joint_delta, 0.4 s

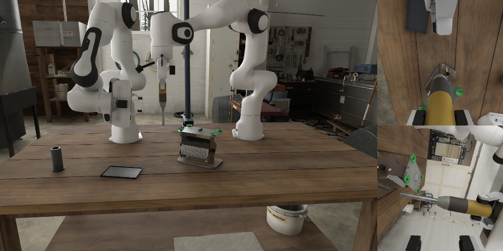R joints -16 -5 0 157 74 94 -72, 398 -244 267, 0 100 -7, -16 7 98, 43. L joints 16 13 44 104 -9 67 -27, 398 -144 347, 0 0 -100, -100 0 0, 32. Camera 1491 -138 473, -96 9 -27, 9 100 1

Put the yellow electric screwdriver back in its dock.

R516486501505523509174504 L500500500499500501500469
